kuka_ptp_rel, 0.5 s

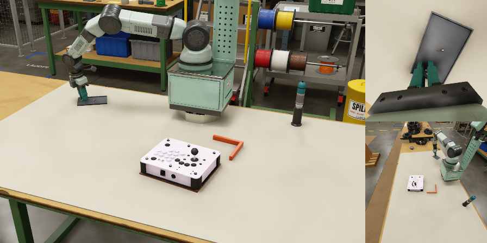R joints 69 74 -24 67 21 49 -64, 50 -606 18, -15 8 -99, 48 88 0, 13. Camera 1645 509 829, -84 -31 -45, -34 94 0

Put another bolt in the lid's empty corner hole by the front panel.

PTP_REL {A1 0.08, A2 0.17, A3 0.05, A4 -0.16, A5 0.02, A6 -0.07, A7 0.00}
GRIP(0.0)
